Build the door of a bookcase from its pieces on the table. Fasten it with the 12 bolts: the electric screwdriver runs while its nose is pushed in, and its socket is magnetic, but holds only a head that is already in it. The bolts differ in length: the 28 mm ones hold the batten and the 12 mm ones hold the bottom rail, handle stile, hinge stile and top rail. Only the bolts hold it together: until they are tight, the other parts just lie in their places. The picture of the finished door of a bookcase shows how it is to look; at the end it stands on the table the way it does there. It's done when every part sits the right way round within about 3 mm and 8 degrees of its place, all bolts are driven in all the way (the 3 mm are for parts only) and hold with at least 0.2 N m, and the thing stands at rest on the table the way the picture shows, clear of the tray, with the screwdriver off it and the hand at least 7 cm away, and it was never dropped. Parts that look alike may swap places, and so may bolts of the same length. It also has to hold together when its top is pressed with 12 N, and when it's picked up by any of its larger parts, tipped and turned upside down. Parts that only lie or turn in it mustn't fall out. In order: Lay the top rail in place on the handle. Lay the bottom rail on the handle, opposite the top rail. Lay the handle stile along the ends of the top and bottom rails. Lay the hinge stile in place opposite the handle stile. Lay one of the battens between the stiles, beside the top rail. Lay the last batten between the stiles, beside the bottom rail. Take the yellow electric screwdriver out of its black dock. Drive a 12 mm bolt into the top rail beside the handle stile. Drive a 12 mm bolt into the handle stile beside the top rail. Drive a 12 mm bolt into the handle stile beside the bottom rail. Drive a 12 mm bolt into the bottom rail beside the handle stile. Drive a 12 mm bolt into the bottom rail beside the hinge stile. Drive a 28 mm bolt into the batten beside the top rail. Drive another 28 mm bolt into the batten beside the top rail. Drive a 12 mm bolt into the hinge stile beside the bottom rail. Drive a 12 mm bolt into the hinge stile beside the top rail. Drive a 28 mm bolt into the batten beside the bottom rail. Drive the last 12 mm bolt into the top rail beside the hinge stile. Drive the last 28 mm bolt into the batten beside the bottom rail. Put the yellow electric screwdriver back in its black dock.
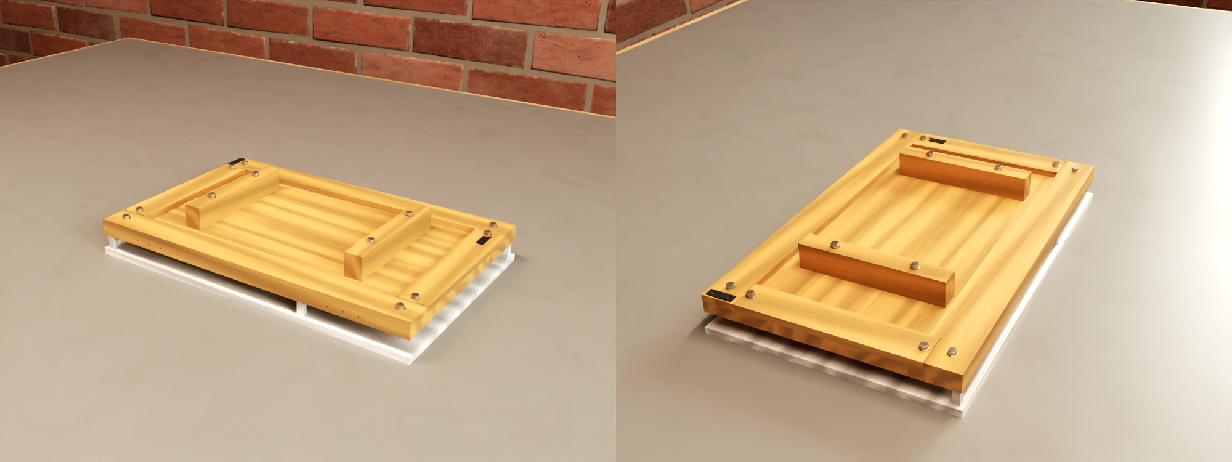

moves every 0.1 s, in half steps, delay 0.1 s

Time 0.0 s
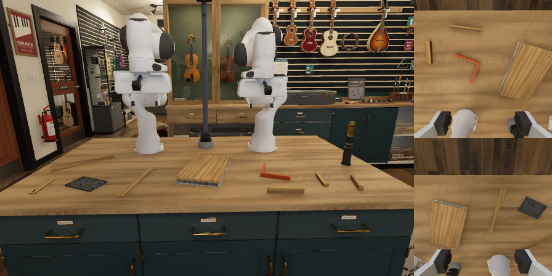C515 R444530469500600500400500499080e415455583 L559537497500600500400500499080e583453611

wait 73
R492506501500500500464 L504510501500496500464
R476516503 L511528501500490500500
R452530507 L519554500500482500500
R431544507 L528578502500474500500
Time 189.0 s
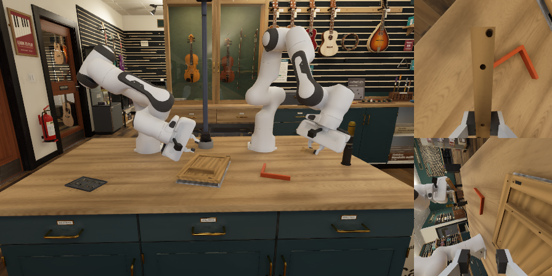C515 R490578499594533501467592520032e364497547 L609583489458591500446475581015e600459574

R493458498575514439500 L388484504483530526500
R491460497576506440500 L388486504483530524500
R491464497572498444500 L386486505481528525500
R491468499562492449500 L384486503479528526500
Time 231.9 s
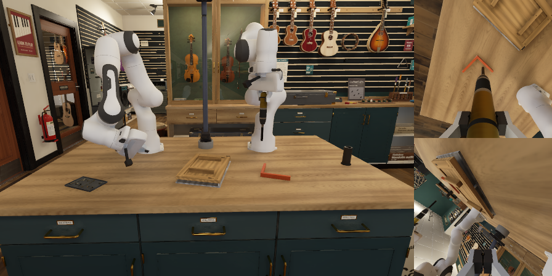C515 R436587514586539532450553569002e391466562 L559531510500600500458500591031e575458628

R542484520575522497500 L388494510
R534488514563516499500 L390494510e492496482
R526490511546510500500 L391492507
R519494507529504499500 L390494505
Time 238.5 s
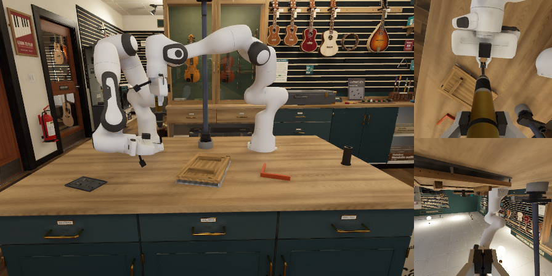C515 R447584518592517535465500594002e391470557 L447536518499600500459499591031e559473561

L502498499
L500498500
hold
hold
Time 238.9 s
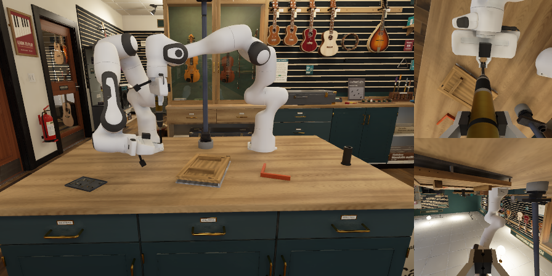C515 R447584518592517535465500594001e391470557 L447535518499600500459499591031e559473561

hold
Le493492517
hold
hold
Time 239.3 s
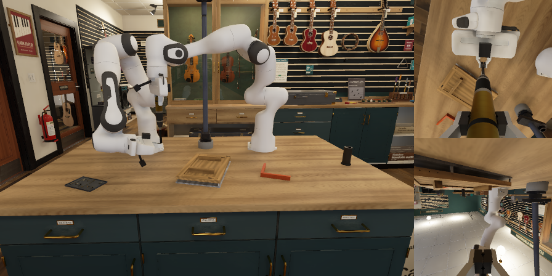C515 R447584518592517535465500594001e391470557 L447535518499600501459499591031e558472563

hold
hold
hold
hold
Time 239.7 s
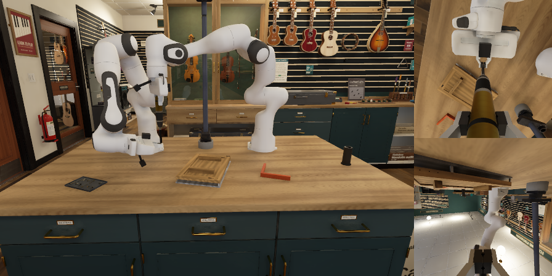C515 R447584518592517535465500594001e391470557 L447535518499600500459499591031e558472563

hold
hold
hold
hold
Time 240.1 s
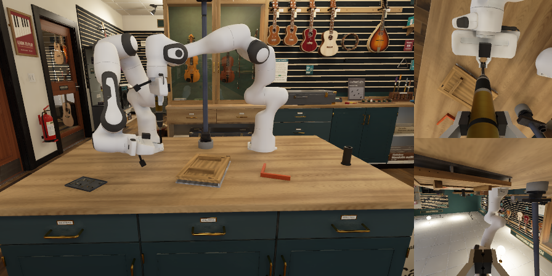C515 R447584518592517535465500594001e391470557 L447535518499600500459499591031e558472563

hold
hold
hold
hold
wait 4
